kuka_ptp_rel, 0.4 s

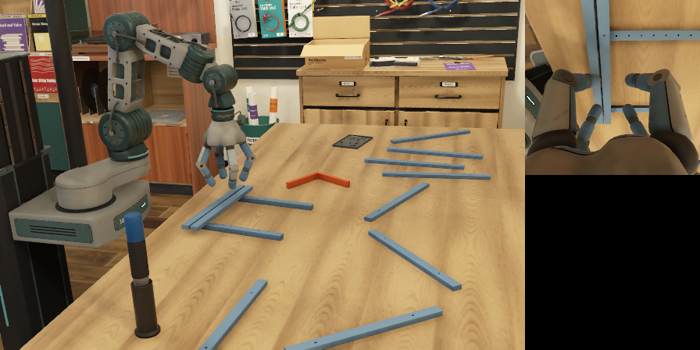R joints -71 77 2 120 0 58 47, 418 126 862, 0 0 -100, 60 -80 0, 63, tips 0 -41 158, 42 0 158, 0 41 158, -42 0 158. Torso joints 472. Base. Camera 1007 -1332 1400, -30 90 -32, 95 30 -5

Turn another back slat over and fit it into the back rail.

PTP_REL {A1 10.64, A2 0.98, A3 4.61, A4 -4.14, A5 -0.11, A6 -0.39, A7 -12.04}
GRIP(63.3)
SET_thumb({thumb_x 0.0, thumb_y 1.0, thumb_z 0.0})
